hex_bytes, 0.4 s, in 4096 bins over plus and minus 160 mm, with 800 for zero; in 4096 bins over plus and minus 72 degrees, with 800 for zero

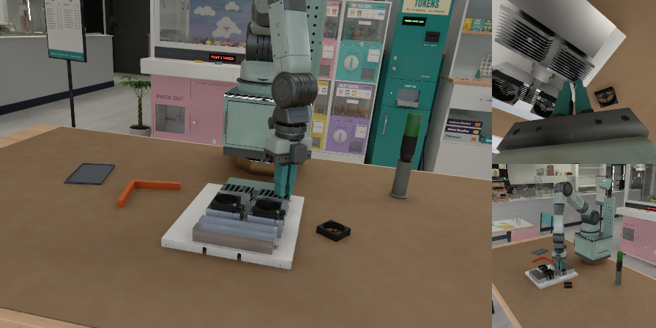R 108 343 828, 0 100 0, 86 0 50, 11. Camera 428, 2 33 94, 100 -7 0

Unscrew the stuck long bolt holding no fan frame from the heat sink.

7FC804801800800CB5E1A
